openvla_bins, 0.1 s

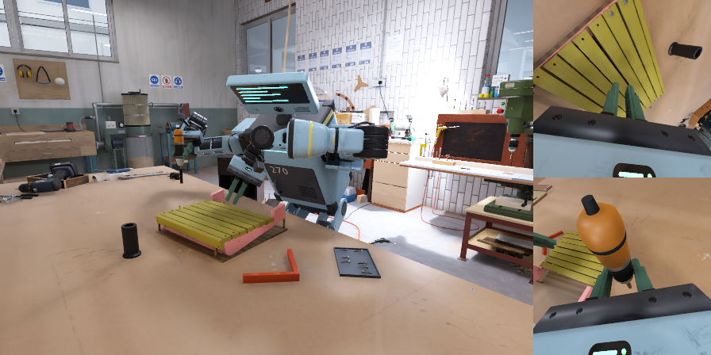R -335 -88 1166, -17 72 -67, -98 -5 20, 35. L -105 65 921, -47 87 12, -88 -45 -14, 13. Base. Camera 1153, 0 -98 -22

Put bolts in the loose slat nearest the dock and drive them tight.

128 128 128 128 128 128 0 139 130 123 119 138 134 30 128 128 128
